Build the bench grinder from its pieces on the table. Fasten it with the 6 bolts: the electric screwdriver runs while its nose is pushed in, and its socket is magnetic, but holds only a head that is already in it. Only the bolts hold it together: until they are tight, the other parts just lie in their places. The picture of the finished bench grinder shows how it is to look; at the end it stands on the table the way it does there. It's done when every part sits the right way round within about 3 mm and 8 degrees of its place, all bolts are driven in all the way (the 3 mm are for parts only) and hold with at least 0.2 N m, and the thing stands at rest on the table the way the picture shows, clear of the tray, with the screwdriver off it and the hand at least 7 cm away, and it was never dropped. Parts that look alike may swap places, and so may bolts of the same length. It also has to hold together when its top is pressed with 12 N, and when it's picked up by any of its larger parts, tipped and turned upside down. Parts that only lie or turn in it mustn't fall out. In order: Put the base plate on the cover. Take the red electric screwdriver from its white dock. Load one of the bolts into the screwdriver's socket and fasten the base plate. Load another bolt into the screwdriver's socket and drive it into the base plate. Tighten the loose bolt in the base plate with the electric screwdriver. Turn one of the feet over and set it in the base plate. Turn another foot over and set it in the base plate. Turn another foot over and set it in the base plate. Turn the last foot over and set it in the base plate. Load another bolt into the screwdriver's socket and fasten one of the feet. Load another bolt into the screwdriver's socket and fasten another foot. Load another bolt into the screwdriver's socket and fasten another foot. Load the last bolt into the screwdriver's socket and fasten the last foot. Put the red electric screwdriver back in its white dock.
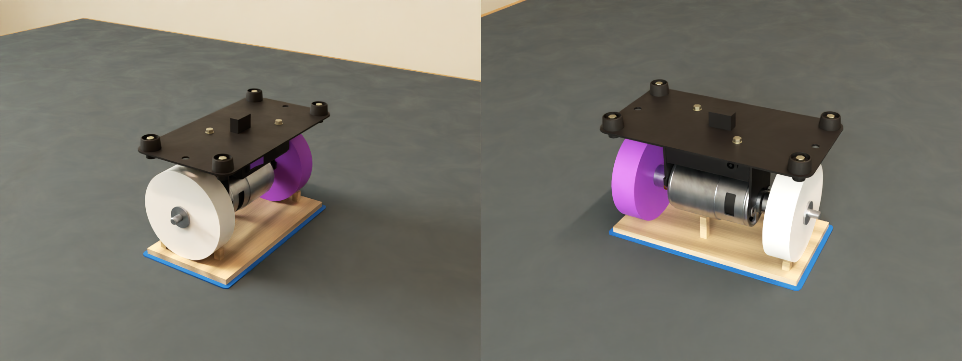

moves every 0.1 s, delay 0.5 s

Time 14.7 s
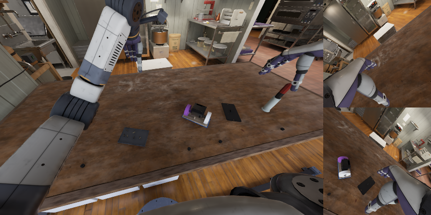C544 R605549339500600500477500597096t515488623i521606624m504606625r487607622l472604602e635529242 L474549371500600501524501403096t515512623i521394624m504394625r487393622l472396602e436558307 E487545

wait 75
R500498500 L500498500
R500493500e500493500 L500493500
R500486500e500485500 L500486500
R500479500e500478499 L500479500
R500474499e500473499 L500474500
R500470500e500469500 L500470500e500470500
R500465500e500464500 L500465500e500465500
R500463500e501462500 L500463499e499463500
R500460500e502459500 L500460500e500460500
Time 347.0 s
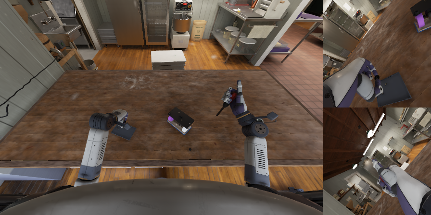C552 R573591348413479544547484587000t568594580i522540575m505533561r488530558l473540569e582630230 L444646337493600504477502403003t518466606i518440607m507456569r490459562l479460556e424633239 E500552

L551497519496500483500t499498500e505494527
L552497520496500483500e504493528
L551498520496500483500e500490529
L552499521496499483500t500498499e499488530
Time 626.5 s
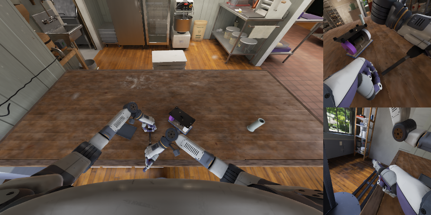C552 R484669280484586452406472481000t567595580i522539573m505532559r489530556l472539569e575630259 L479675334503594465400500491000t519460605i519447607m506455563r490457556l478458551e419619280 E500552

R501503500
R501503500
R500502500
R500502500
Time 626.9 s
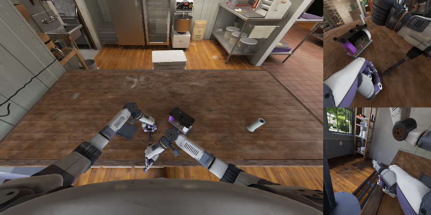C552 R484670280484586452406472481000t567595580i522539573m505532559r489530556l472539569e575630259 L479675334503594465400500491000t519460605i519447607m506455563r490457556l478458551e419619280 E500552

R500502501
R500499501 L500500500500500500500
R500498501500500500500
Li503514489
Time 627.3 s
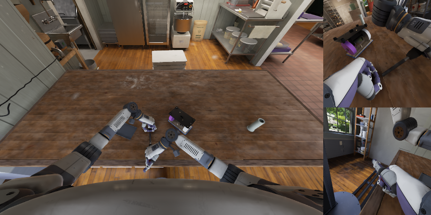C552 R484671280484586452406472481000t567594580i522539573m505532559r489530556l472539569e575630259 L479675334503594465400500491000t519460605i519447607m506455563r490457556l478458551e419619280 E500552

hold
hold
hold
R500500500
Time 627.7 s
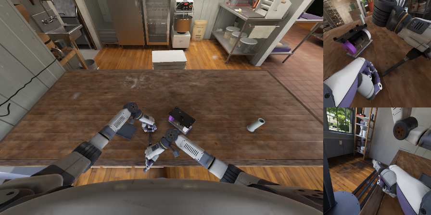C552 R484671280484586452406472481000t567594580i522539573m505532559r489530556l472539568e575630259 L479674334503594465400500491000t519460605i519447607m506455563r490457556l478458551e419619280 E500552

hold
L500501500
hold
hold
Lt501486492
hold
L500502500
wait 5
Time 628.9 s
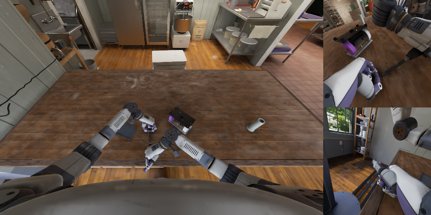C552 R484671280484586452406472481000t567594580i522539573m505532559r489530556l472539568e575630259 L479674334503594465400500491000t519459605i519447607m506455563r490457556l478458551e419619280 E500552

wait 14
R500500503
R499500506
R499499509
R499499510
R499499510
R499500510
R499500507
R500499504
hold
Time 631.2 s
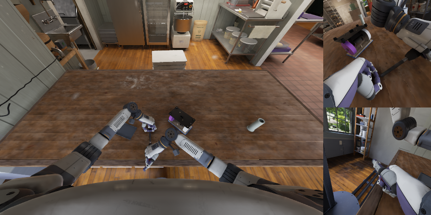C552 R484671282484586452406472481000t567594580i522539573m505532559r489530556l472539568e574630260 L479675334503594465400500491000t519459605i519447607m506455563r490457556l478458551e419619280 E500552

R500499503
R499500504
hold
R499499504
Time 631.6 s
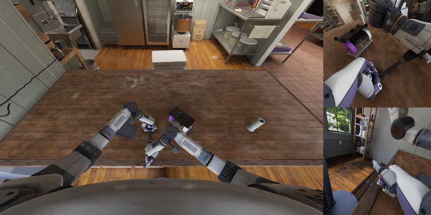C552 R483671284484586452406472481000t567594580i522539573m505532559r489530556l472538569e573630262 L479674335503594465400500491000t518459605i519447607m506455563r490457556l478458551e419619281 E500552

hold
Lt503488493i503514489
R499499504 Lt503489494i503513490
R499499505 Lt502490496i502512491
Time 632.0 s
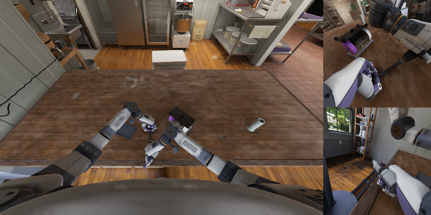C552 R483672285484586452406472480000t567594580i522539573m505532559r489530556l472538569e573630262 L479674335503594465400500491000t518459605i519447607m506455563r490457556l478458551e419619281 E500552

Lt502492497i502510492m500500501r500500501l501500501
R500499504 Lt502494498i502509493m500500502
Lt502496499i501507495m500500503r500501502l501501502
Lt501498500i500506496r500501502l500501502
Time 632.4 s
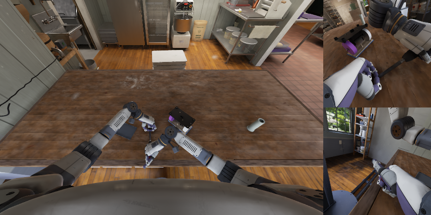C552 R483671285484587452406472480000t567594580i522539573m505532559r489530556l472538569e573629262 L479674335503594465400500491000t518459605i519447607m506455563r490457556l478458551e419619281 E500552

Li500505496m500501503r500501502l500501502
Lt501499500i500503497m500501503r500501502l500501502
Lr500501503l501501502
R500499502 Li501504497m500500502
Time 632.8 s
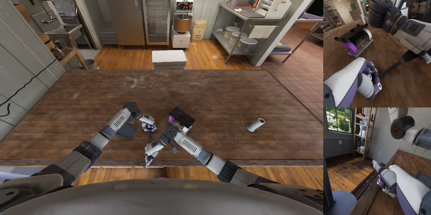C552 R483671285484587452406472481000t567594580i522539573m505532559r489530556l472538569e573629262 L479674335503594465400500491000t518459605i520447607m506455564r490457557l478458552e419619281 E500552

R500499500 Li501504498r500500501l500500501
R500500498 Lt500499500i500501499m500499500r500500499l500499500
R500500498 Lt500501500i500499500m500500499l500500499
Lt500503500i500497500l500500499
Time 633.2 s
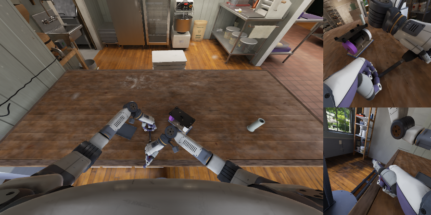C552 R483671285484587452406472480000t567594580i522539573m505532559r489530556l472538569e573629262 L479674335503594465400500491000t517460605i519447607m506456567r490459559l478460554e419619281 E500552

R500499499 Lt500505501i499496500
hold
Li499497501
Lt500503502i500497501
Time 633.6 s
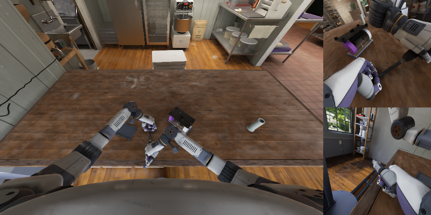C552 R483672284484587453406472481000t567594580i522539573m505532559r489530556l472538569e573630262 L479674335503594465400500491000t517460605i519446607m506456568r490459561l479460555e419619280 E500552

Lt500504501i499497501
hold
R500499499 Lt500504501
R501496494 L500500500
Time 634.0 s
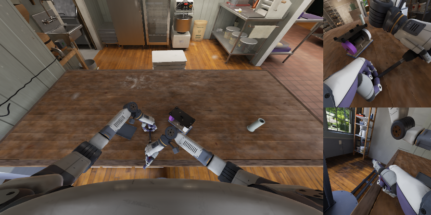C552 R483671284484586452406472481000t567594580i522539573m505532559r489530556l472538569e573630262 L479675334503594465400500491000t517463605i519443606m506457568r490459560l478460555e419619280 E500552

R502493487 L500497501
R502491484 L500494503
R502491485 L500492503t500499500m500500501r500500501l500500501
R501494491 L500494502t500499500m500500502r500500502l500500502
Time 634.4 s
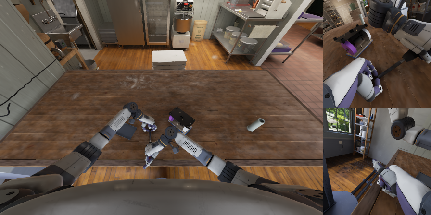C552 R483671284484586452406472481000t567594580i522539573m505532559r489530556l472538569e573630262 L479675334503594465400500491001t518465605i518441606m506457568r490459560l478460555e419619280 E500552

hold
R500499500 Lt500500501m500500502r500500502l500500502
Lm500500502r500500502
Lm500500502l500500502
